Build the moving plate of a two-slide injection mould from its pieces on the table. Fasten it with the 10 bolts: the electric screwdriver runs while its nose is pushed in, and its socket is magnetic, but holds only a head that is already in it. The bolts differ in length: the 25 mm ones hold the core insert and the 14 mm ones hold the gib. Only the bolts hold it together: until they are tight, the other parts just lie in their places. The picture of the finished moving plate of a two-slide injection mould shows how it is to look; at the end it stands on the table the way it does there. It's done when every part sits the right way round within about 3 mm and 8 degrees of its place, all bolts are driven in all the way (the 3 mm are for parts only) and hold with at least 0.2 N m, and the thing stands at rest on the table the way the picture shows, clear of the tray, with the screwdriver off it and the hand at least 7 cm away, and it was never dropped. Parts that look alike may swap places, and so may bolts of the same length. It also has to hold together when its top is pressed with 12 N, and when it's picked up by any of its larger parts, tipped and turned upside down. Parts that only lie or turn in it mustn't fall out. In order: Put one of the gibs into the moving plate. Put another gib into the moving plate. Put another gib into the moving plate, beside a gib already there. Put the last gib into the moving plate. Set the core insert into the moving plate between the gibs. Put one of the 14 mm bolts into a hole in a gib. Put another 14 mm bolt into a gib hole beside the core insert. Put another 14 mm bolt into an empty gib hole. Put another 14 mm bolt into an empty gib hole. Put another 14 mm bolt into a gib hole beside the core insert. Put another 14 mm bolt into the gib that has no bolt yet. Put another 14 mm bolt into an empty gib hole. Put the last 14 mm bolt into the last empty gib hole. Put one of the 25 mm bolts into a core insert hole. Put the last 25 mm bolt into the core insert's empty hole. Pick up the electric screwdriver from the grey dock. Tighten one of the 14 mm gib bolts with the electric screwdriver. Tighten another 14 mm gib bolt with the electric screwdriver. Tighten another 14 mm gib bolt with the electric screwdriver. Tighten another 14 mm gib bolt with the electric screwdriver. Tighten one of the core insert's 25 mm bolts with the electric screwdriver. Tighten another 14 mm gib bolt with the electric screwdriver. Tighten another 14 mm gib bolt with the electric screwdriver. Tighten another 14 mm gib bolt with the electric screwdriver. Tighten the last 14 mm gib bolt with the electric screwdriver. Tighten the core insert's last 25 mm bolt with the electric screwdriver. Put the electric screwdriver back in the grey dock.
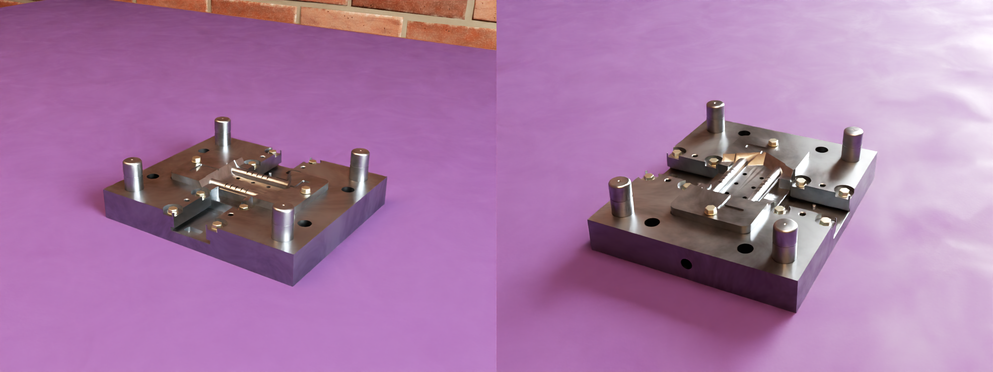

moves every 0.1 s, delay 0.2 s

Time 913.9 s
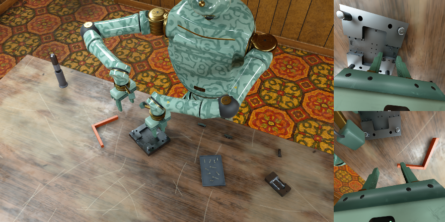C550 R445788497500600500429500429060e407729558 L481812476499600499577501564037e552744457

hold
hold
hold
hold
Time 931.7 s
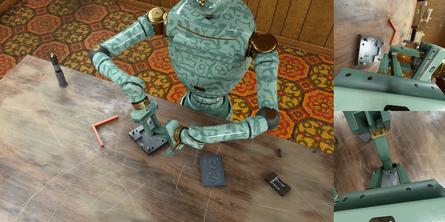C550 R480779451535586461440489421038e419740530 L480777449428551547465415539010e590749446

hold
L500499501
hold
hold
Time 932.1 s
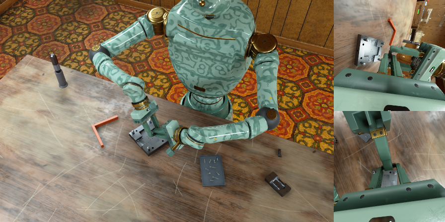C550 R480779451534586462440489421038e419739530 L480777449428551547465415539010e590749446

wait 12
L501499501500500500515
L501499501500500500514
hold
L500500500
L501499499
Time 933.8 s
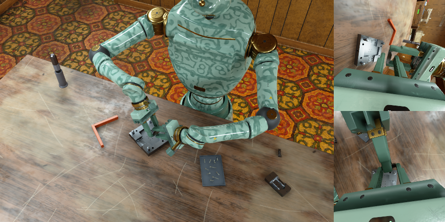C550 R480779451534586461440488421038e419740530 L480777450428551547465415539024e590749446

L505496498
L510493495
R499501502501501501500 L518490490500500499500
R496505504504502502500 L526489488502498497536
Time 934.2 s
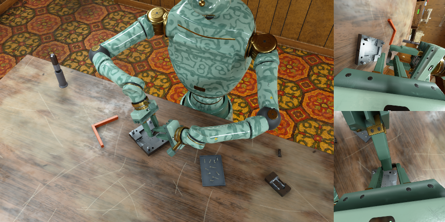C550 R480779451534586461440489421038e419740530 L482776449428551547465415539024e591749446

R491514507509505505500 L535493491504495492500
R485523510515508509500 L542500495506491486500
R479531514519511512500 L549506498508488481500e540477500
R475534516521512514500 L553509500509486479500
